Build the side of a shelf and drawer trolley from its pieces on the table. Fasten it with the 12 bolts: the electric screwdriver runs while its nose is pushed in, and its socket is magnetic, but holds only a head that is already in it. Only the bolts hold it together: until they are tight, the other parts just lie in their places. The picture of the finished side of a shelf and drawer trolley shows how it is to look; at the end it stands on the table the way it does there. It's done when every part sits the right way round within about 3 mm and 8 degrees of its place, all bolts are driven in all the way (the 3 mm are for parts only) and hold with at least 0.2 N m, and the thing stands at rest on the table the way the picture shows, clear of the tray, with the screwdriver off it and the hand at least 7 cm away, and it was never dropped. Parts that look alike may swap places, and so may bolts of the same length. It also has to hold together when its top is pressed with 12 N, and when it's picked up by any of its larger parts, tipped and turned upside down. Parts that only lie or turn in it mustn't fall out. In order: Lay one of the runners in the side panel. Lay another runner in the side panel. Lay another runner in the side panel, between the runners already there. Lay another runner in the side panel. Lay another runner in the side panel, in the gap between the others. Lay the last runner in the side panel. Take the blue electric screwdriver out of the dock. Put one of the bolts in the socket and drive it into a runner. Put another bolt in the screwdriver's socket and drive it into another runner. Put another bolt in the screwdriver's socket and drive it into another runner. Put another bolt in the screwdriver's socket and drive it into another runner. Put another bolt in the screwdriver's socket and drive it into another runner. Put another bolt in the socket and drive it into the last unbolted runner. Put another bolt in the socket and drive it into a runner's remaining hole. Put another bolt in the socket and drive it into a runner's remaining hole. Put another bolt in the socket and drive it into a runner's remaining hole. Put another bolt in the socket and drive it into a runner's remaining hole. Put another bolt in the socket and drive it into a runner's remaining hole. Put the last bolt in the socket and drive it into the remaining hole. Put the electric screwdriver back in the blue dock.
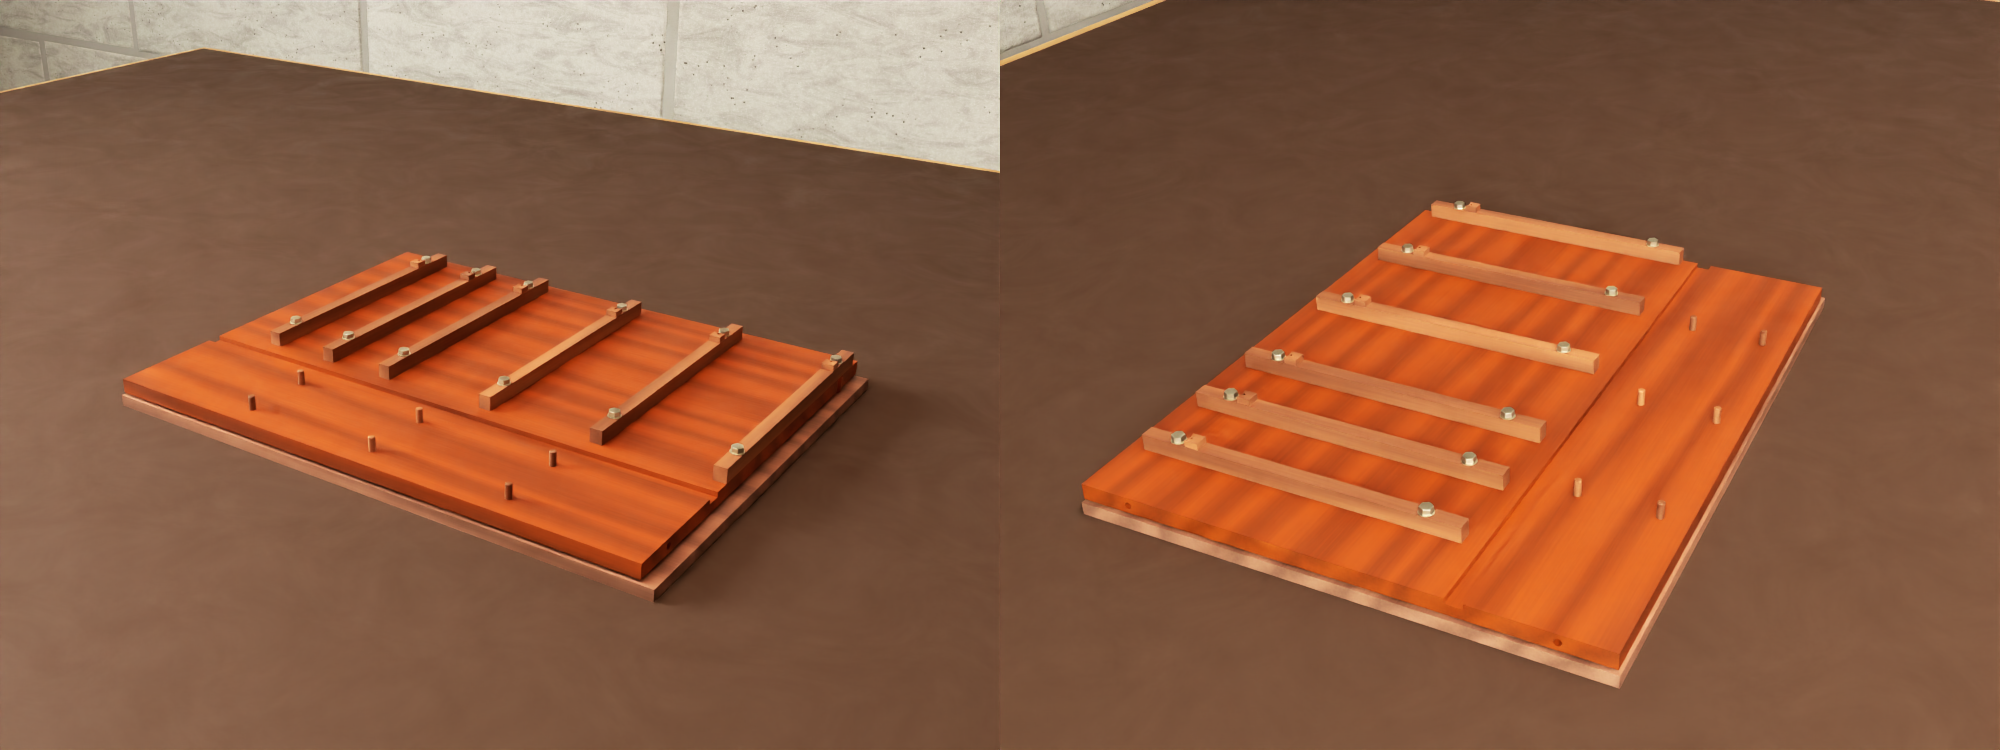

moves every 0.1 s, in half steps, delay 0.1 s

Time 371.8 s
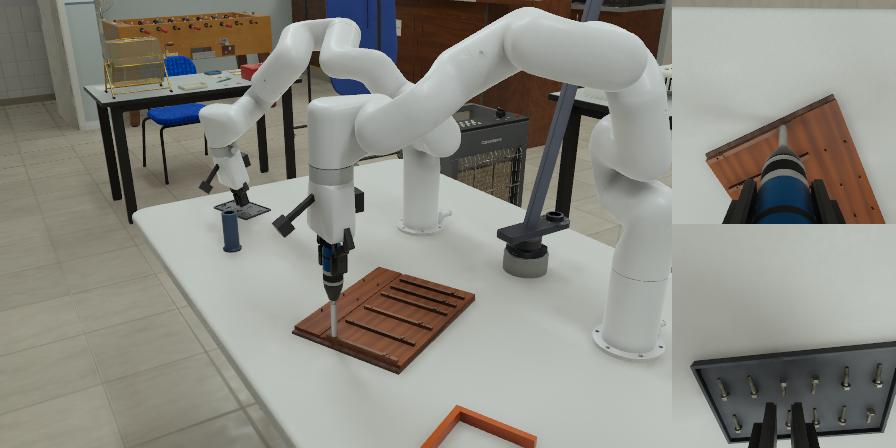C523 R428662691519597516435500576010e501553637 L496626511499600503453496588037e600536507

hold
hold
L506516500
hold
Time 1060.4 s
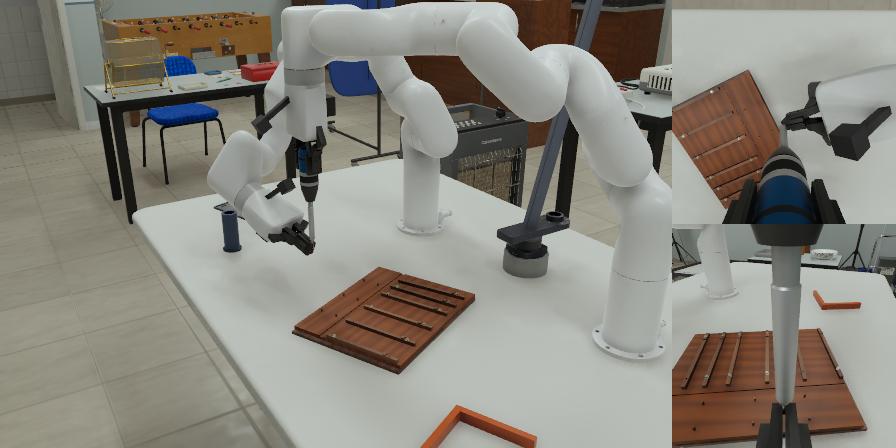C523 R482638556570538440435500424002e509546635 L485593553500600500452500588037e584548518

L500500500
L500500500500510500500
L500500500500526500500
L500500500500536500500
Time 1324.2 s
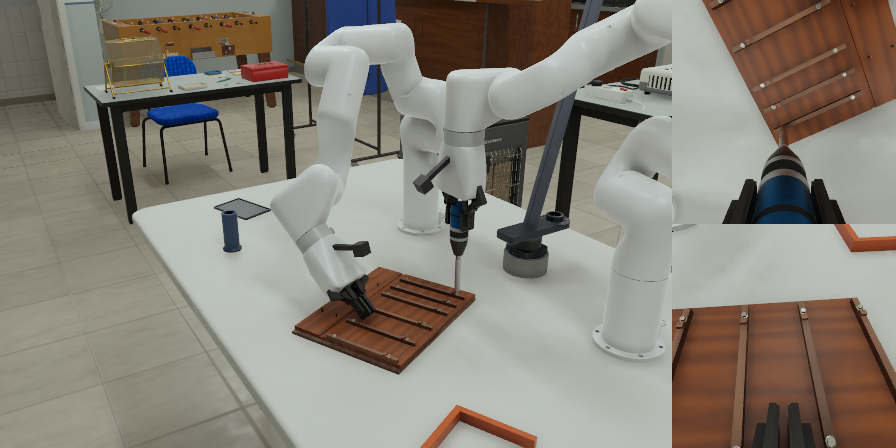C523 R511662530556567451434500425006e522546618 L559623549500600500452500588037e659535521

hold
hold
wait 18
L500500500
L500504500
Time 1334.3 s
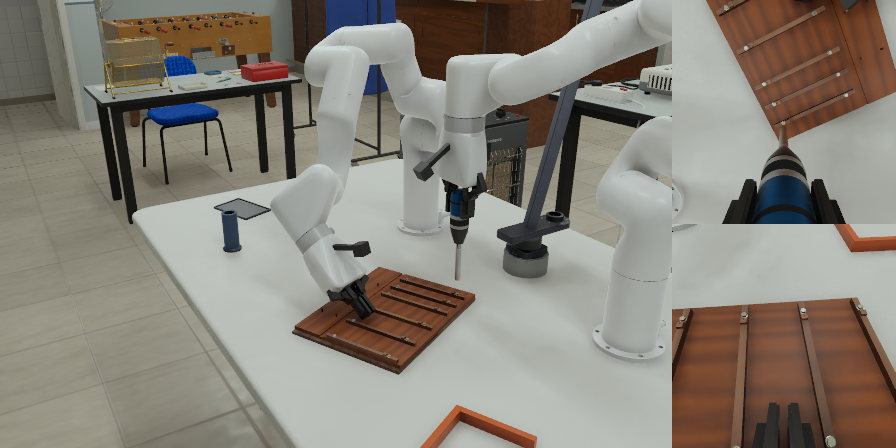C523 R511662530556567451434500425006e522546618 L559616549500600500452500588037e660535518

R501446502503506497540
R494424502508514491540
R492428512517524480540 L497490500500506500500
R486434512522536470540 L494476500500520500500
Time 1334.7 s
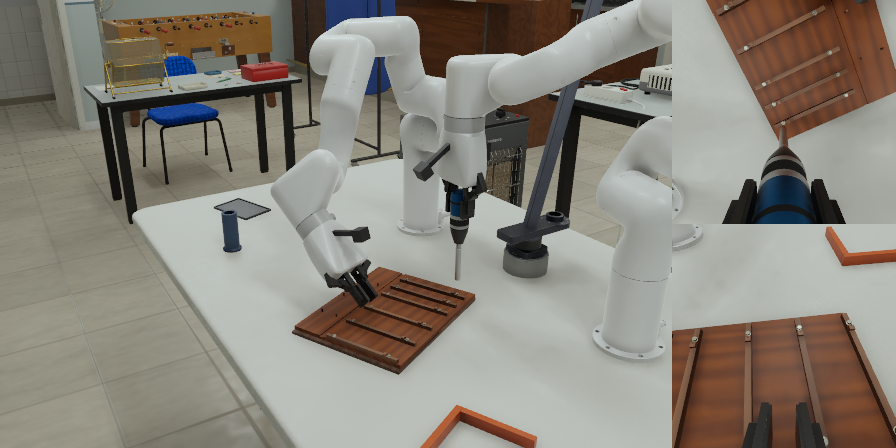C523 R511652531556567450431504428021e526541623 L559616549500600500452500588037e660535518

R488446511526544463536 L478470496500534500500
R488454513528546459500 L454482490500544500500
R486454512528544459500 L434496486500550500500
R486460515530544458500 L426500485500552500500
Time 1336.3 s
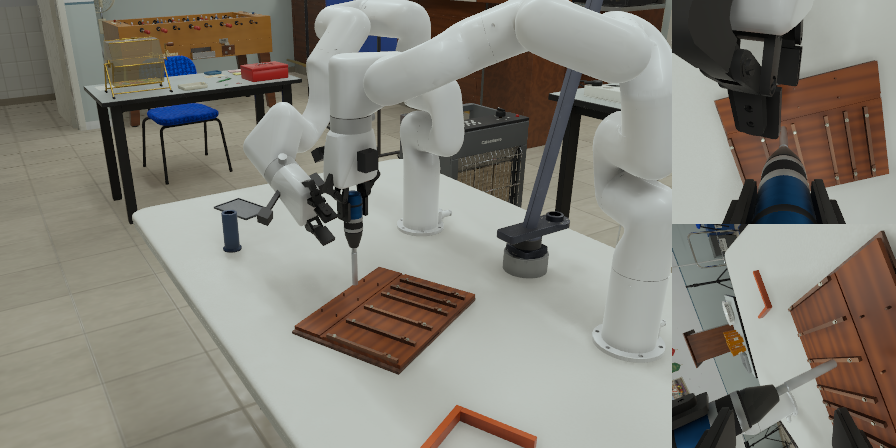C523 R492626551555544429497586551066e531534639 L504613539500600502580499561037e606534509

R464490535526530448500 L473498494498518501500
R464492537527530446500 L487498498500508500500
R469492535527526446500
R469492538527526446500
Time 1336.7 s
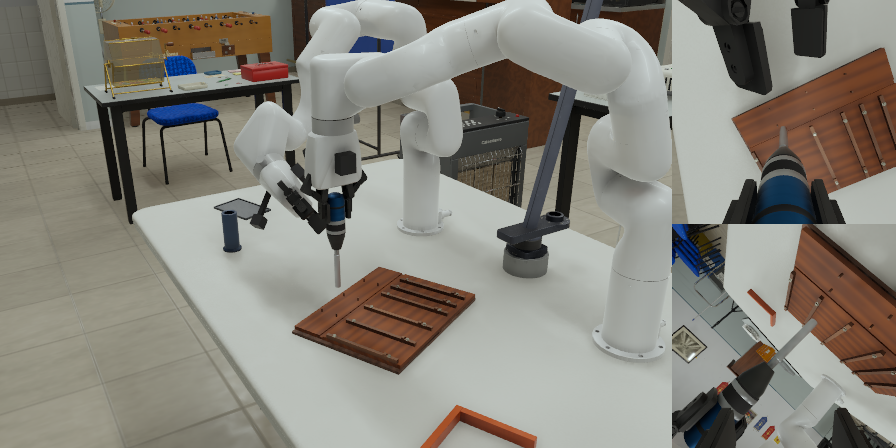C523 R485624559555537425541567563066e528535640 L497612537500600502588499548037e600537508

R469492538526524445500
R469492535525524443500
R476492521525522446500
R495492494524520449500
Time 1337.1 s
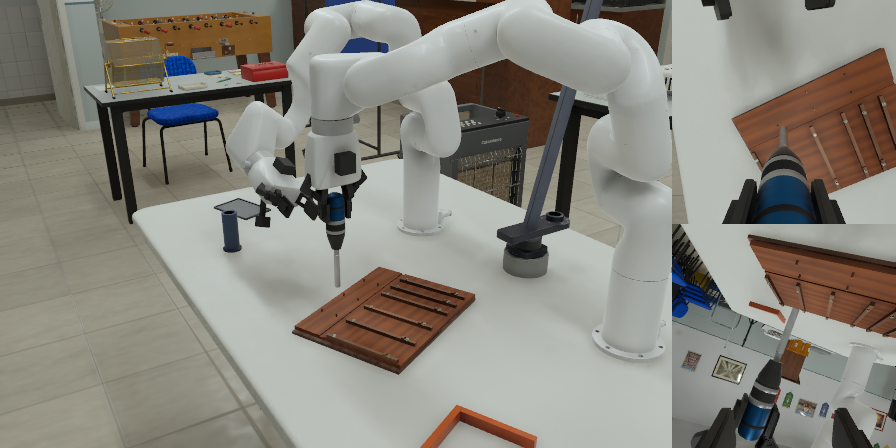C523 R479623567554530421573531562066e524536641 L497612537500600502588499548037e600536508

R519494462517512461500
R536498439507506481500
R539502436503502495500
R533500450
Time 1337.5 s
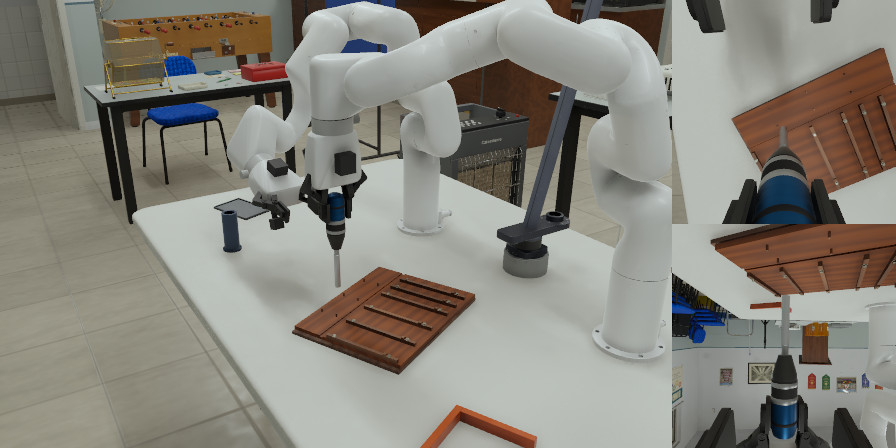C523 R481622561553525419583501555066e524537639 L497612537500600502588499548037e600536508

R516500473
R508500488
L500498500
hold
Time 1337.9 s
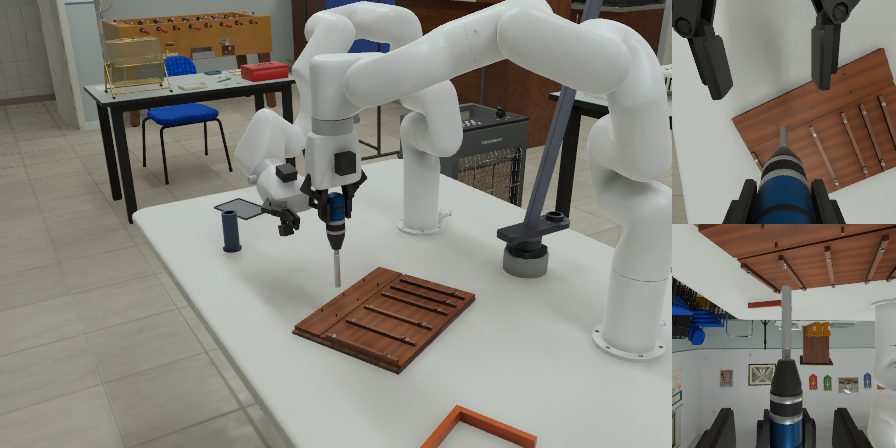C523 R486622553554526420583500556066e525536638 L497612537500600502588499548037e600536508

hold
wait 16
R502500499
R511500488
R522500473
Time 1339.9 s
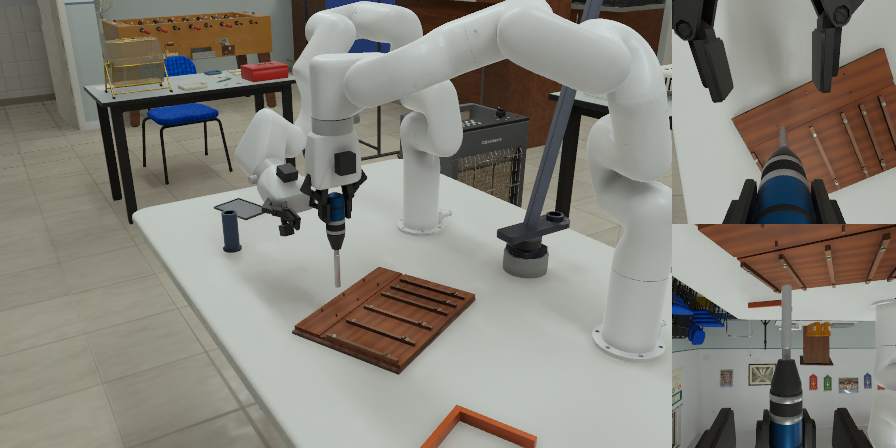C523 R486622553553526419583501555066e526536638 L497612537500600502588499548037e600536508

R529500461
R527500461
R525500462
R525500465
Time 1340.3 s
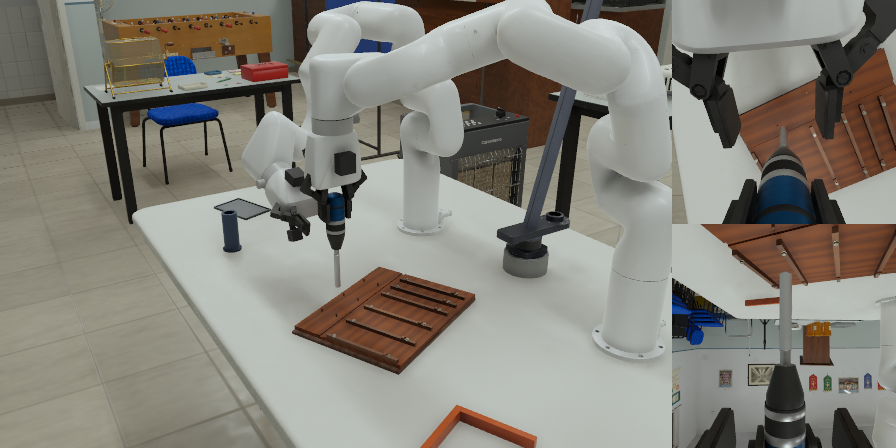C523 R491622545554526420583501556066e527536637 L497612537500600502588499548037e600537508

R523500466
R522500467
R517500471
R516502475
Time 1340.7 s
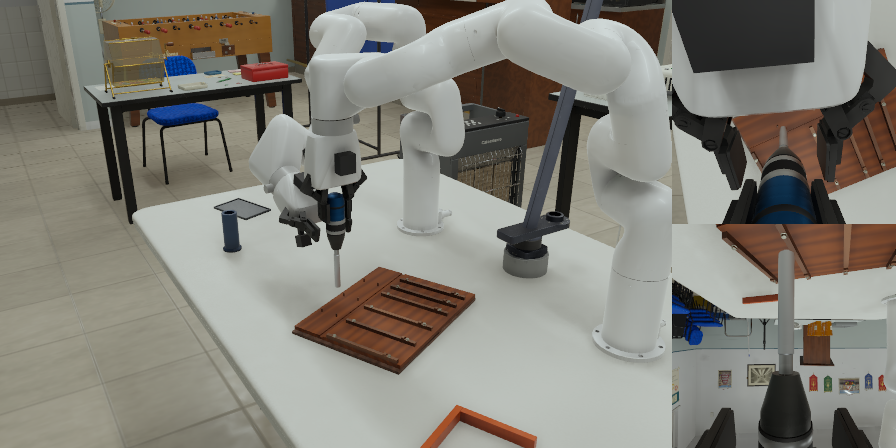C523 R496622538554526420583500556066e529536634 L497612537500600502588499548037e600537508

R511500485
hold
hold
hold
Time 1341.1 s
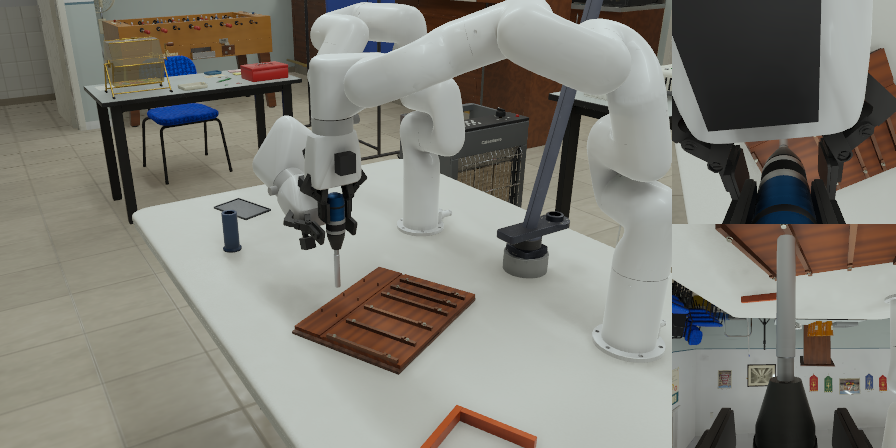C523 R498622536553526419583501555066e529536634 L497612537500600502588499548037e600536508

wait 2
R500500500500500500460
R500500500500500500460
R500500500500500500460
R500500500500500500460
R500500500500500500460
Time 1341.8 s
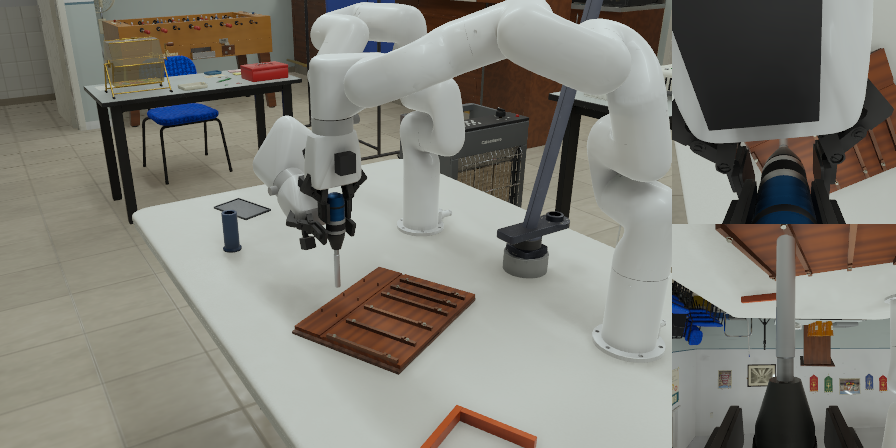C523 R498622536553526419583501555051e529536634 L497612537500600502588499548037e600536508

R500500500500500500460
R500500500500500500462
hold
hold
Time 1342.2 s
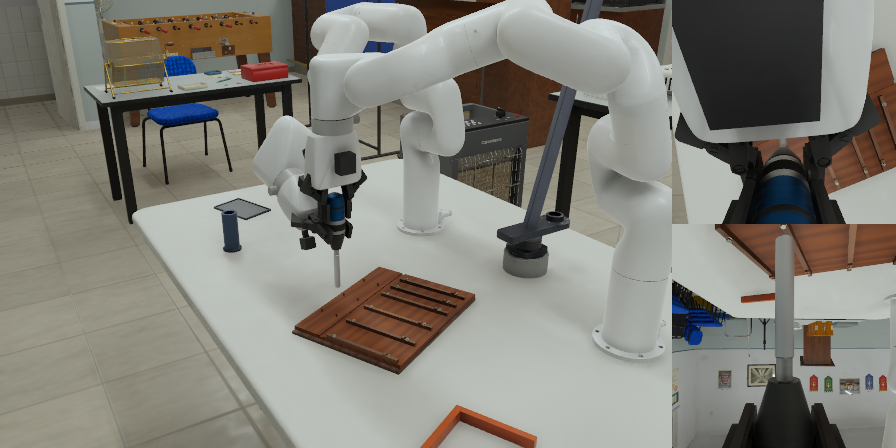C523 R498622536553526419583501555037e529536634 L497612537500600502588499548037e600536508

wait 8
L500500500500500500525
hold
hold
hold
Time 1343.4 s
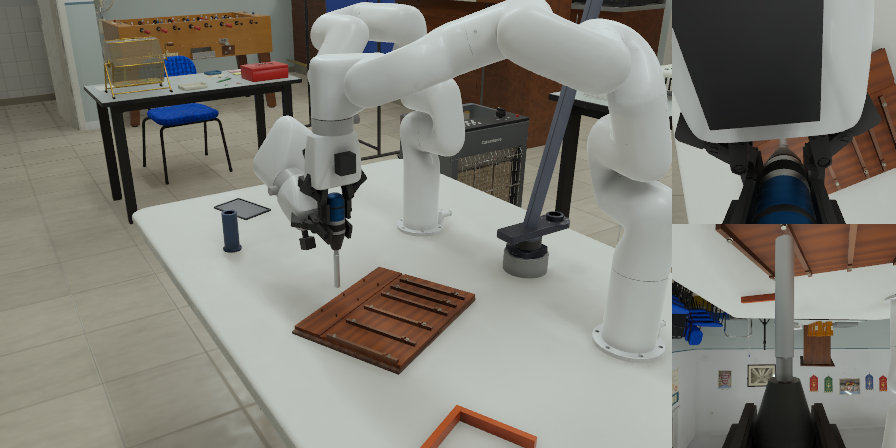C523 R498622536553526419583501555037e529536634 L497612537500600502588499548038e600536508

hold
hold
hold
hold
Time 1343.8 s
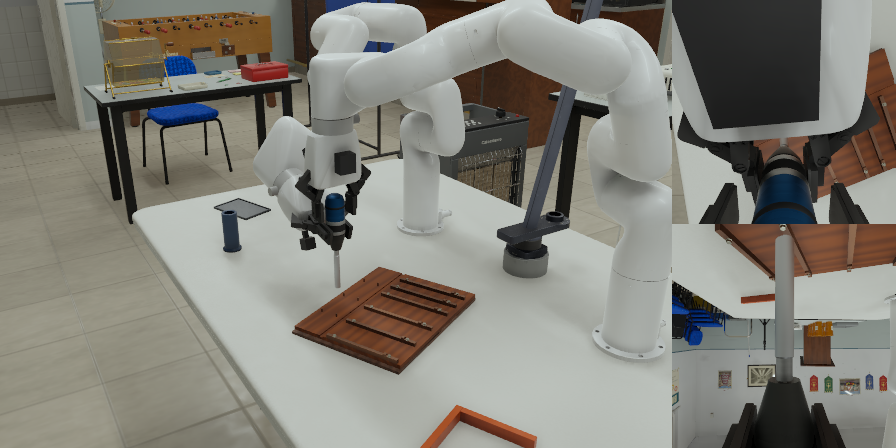C523 R498622536553526419583501555037e529536634 L497612537500600502588499548062e600536508

hold
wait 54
L500494500
L501474502
L503450500500500500504
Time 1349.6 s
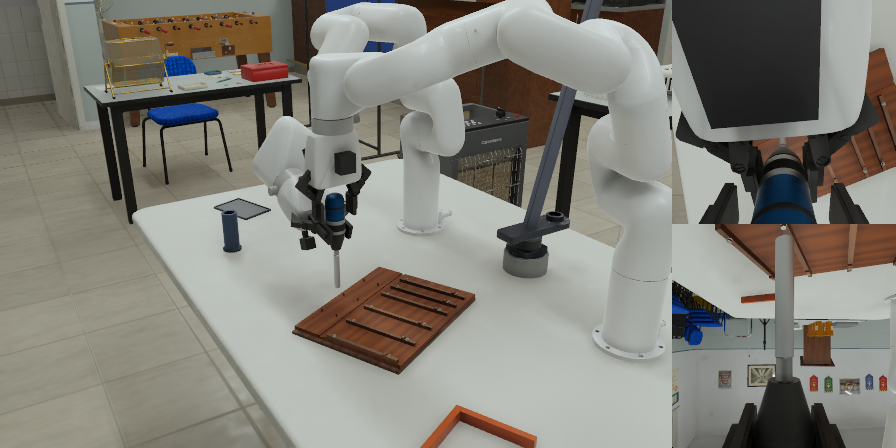C523 R498622536553526419583501555037e529536634 L497612537500600502588499548062e600536508

L504428499
L512426487
L534452462
L554488437
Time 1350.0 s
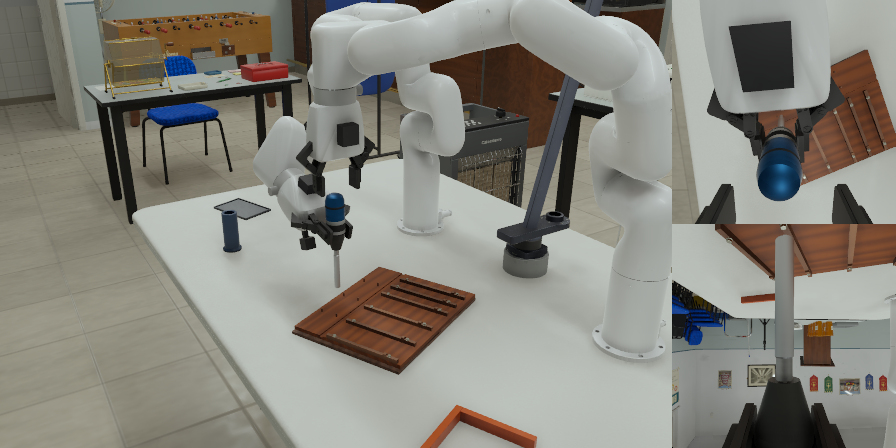C523 R498622536553526419583501555037e529536634 L499597535499600502588500548066e602535509

L563516426
R495498504 L566518426
R485492519 L567518428
R469482541 L564518428500500500500
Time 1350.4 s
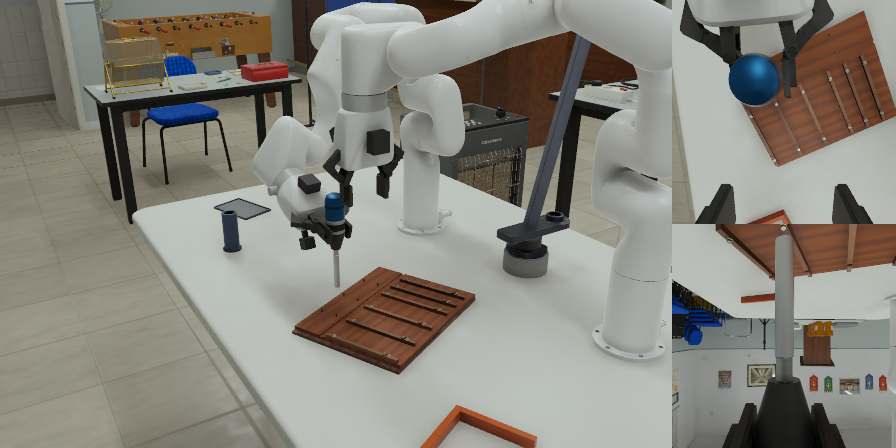C523 R497622536554526420583501556037e529536634 L512599520500600502588500548066e617531509

R452474561500502500500 L566514426
R443470572 L566512426
R440466580499502498500 L567516425
R437464582 L566518426
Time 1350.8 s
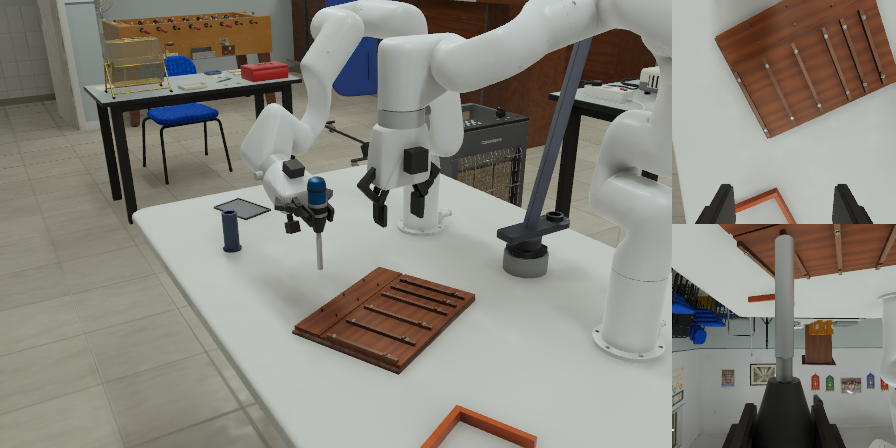C523 R487617549552526419584501554037e529535638 L526603504499600502588500547066e631529511

R440466580500500500500 L565518429
R440466577500500500500 L567516431
R438466578 L567516428
R438472578 L566516426
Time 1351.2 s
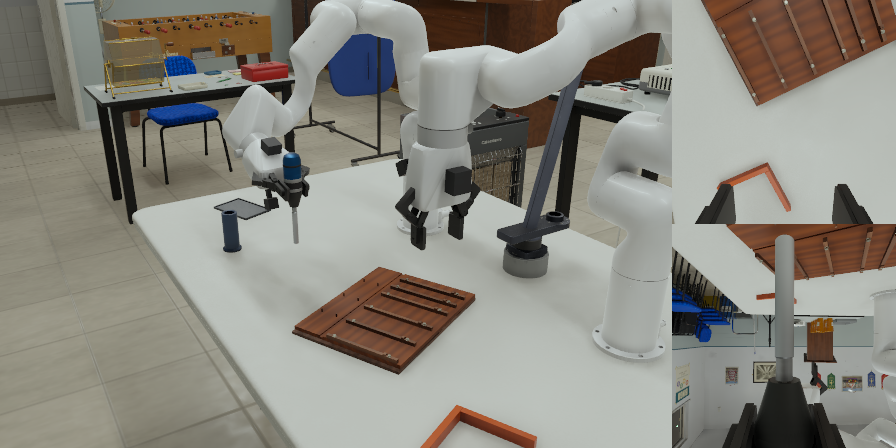C523 R475609566551526418585501553037e528534643 L541606489499600502588500547066e642530514

R440480580500502500500 L561514436
R437484585 L555514441
R433486591e457520503 L541514456
R437488585499500498500 L524510473
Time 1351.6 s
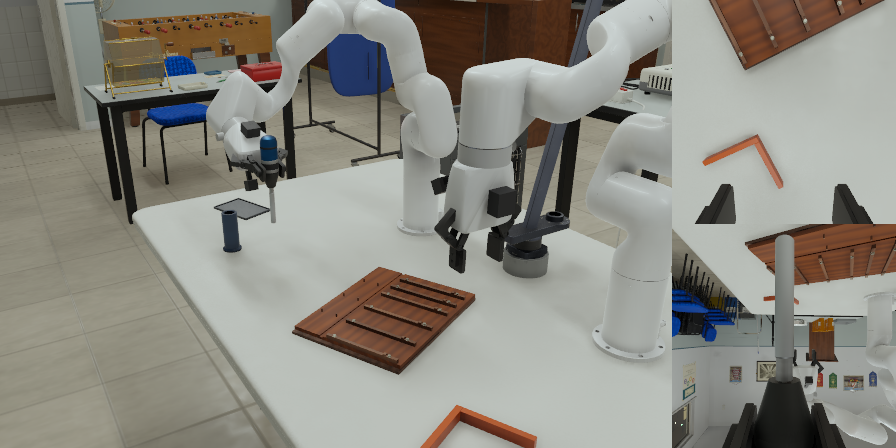C523 R461605584550526417585501552037e523536646 L553610475499600502588500548066e650532516

R438490587 L512506487
R436494588499502498500
R438502584
R440508580
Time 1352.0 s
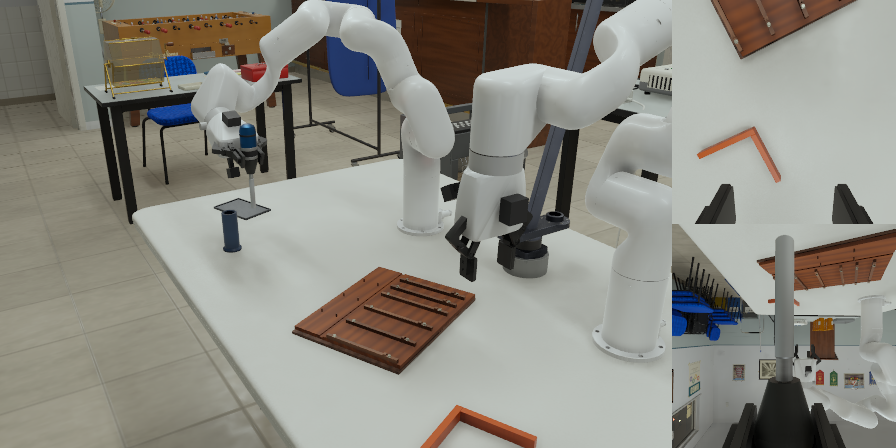C523 R447604605549526417586501551037e509543648 L555611472499600502588500548066e651532517

R438508578500502500500
R439508575
R445510565
R459518547499500498500
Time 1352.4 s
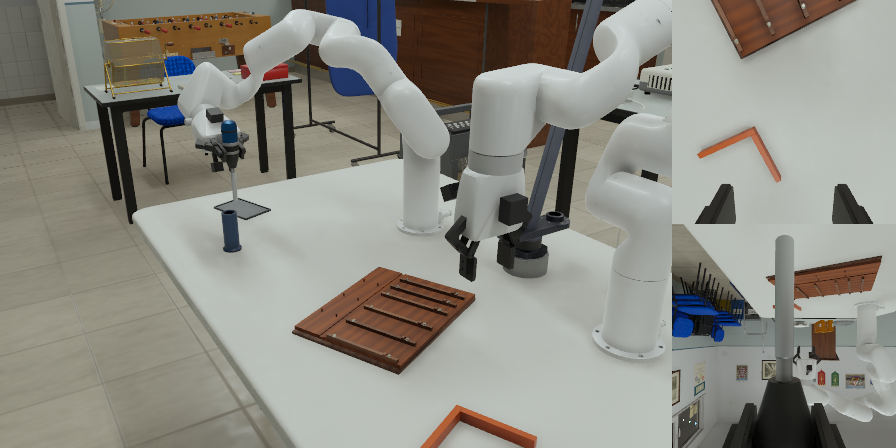C523 R436605619548526417586501550037e501551653 L555611473499600502588500548066e651532517

R477526525
R492530509
R499520498
R500506500
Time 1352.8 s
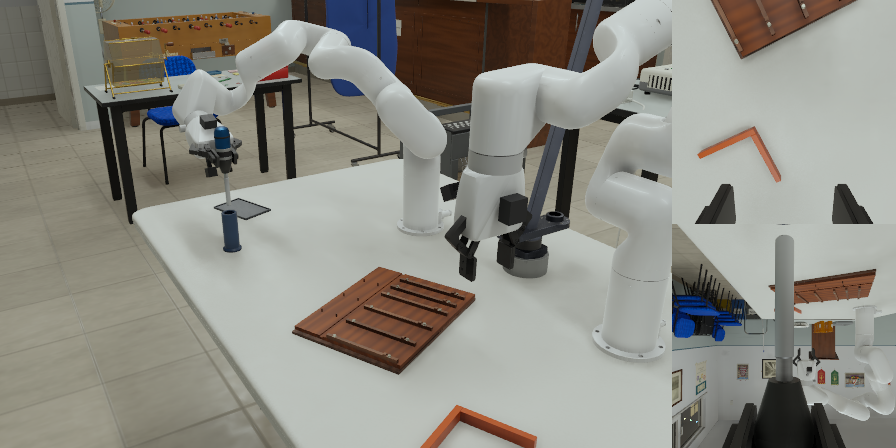C523 R431611624549525416586501550037e494558656 L555611473499600502588500548066e651532517

R500498500
hold
hold
hold
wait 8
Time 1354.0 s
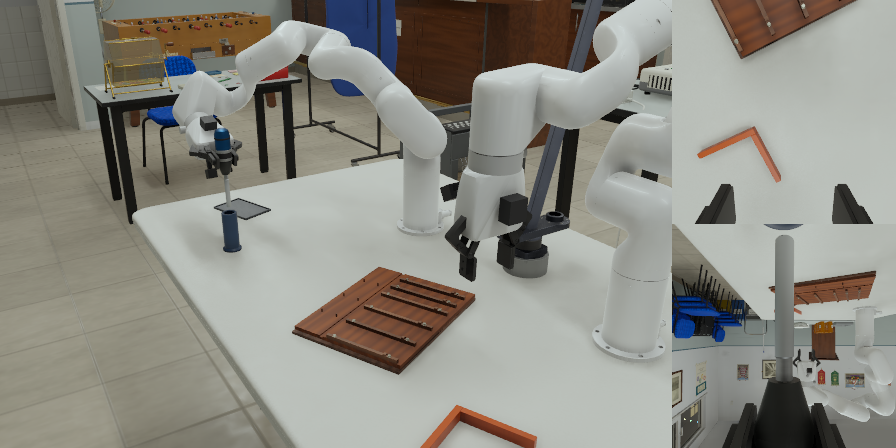C523 R431611624548526416586501550037e494559656 L555611473499600502588500548066e651532517

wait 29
R498502504
R497506505
R497508505
R498510501
R500510500
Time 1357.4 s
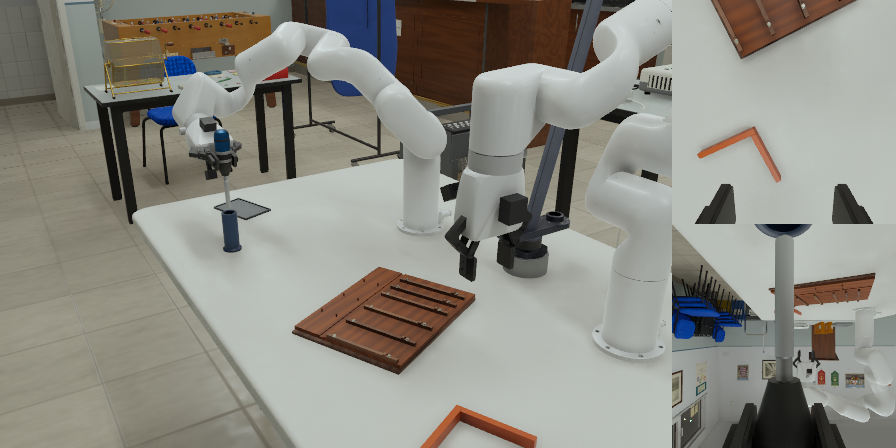C523 R431613625549526416586501550037e493560657 L555611473499600502588500548066e651532517

R502512499
R500510500
R500510500
R500510500
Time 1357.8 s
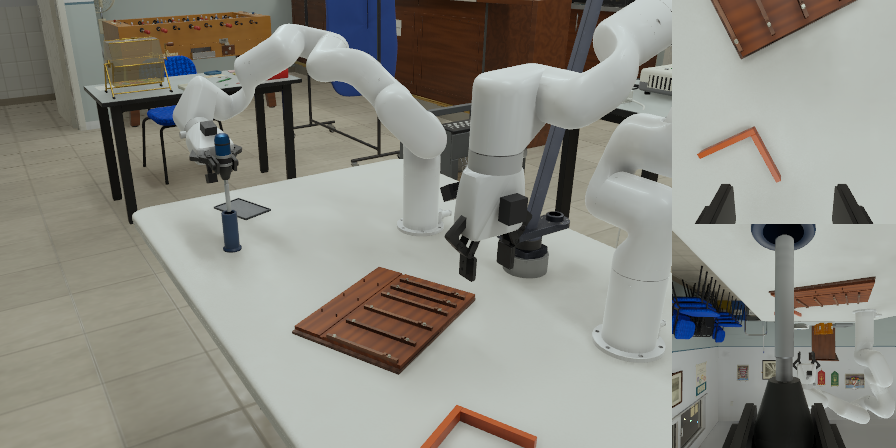C523 R431615625549525416586501550037e493560657 L555611473499600502588500548066e651532517

R500510500
R500510500
R500510500
R500510500
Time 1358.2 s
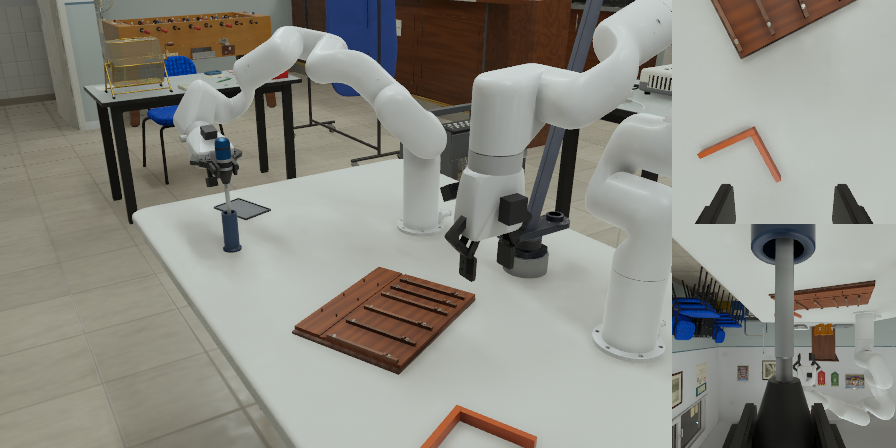C523 R431617625548525416586501550037e492561657 L555611473499600502588500548066e651532517

R500512500
R500510500
R500510500
R500510500
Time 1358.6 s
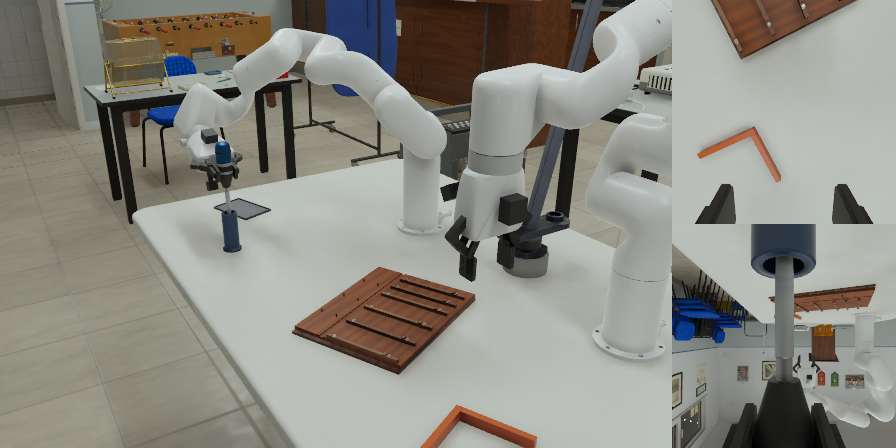C523 R431620625549525416586501550037e492562657 L555611473499600502588500548066e651532517

R500510500
R500510500
R500510500
R500510500
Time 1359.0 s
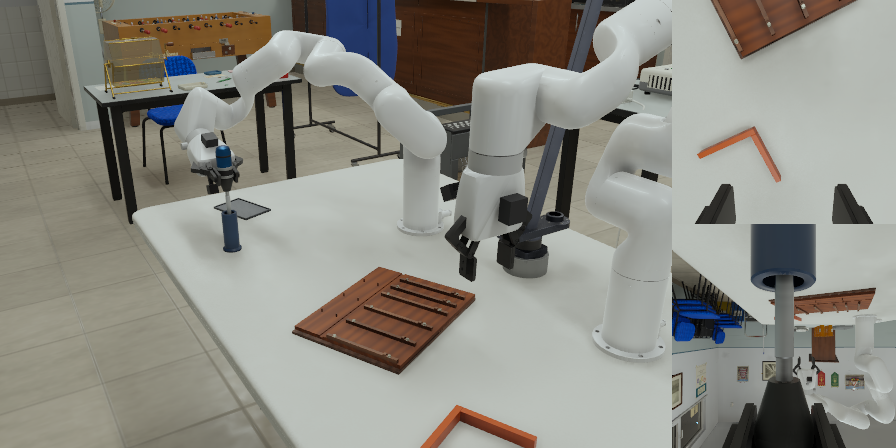C523 R431623625548526416586501550037e491563657 L555611473499600502588500548066e651532517

R500510500
R500510500
R501512502
R501510502
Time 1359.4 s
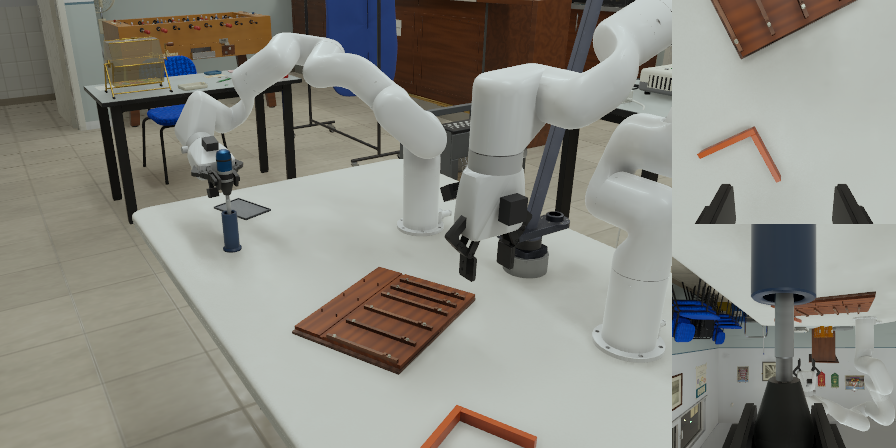C523 R431625625548526416586501550037e490564657 L555611473499600502588500548066e651532517

R498510501
R498510501
R500510500
R500510500
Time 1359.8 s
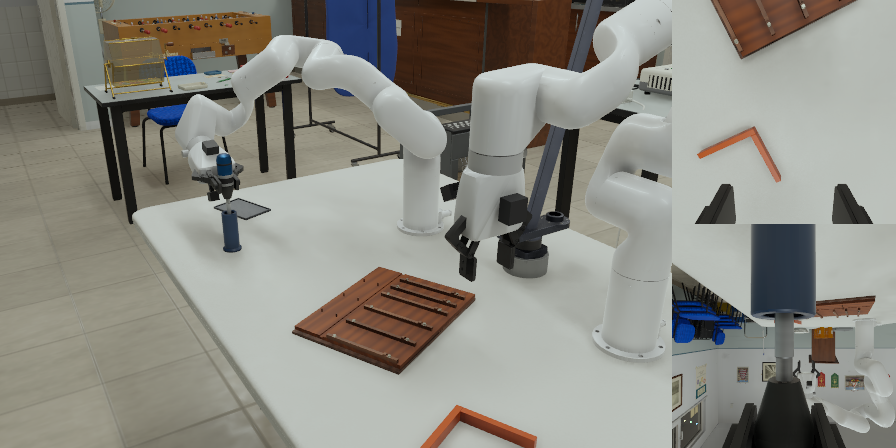C523 R431627625549525416586501550037e490565657 L555611473499600502588500548066e651532517

R500510500
R500512500
R500510500
R500510500
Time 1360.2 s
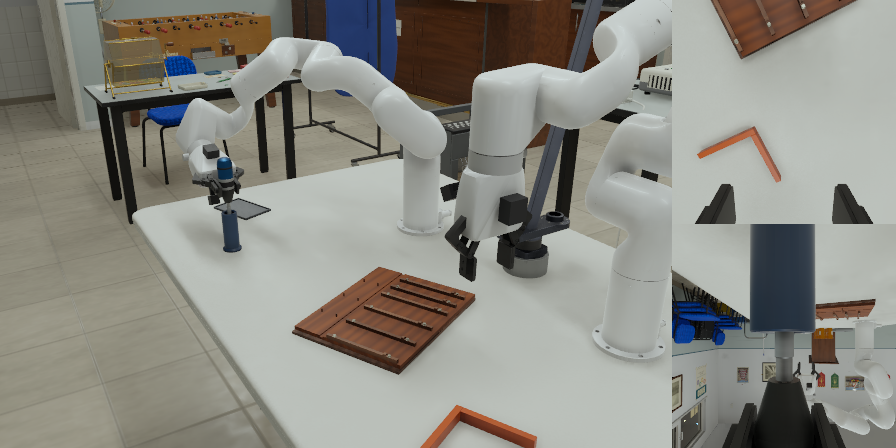C523 R431630625548525416586501550037e489566657 L555611473499600502588500548066e651532517

R500510500
R500510500
R500510500
R498510501
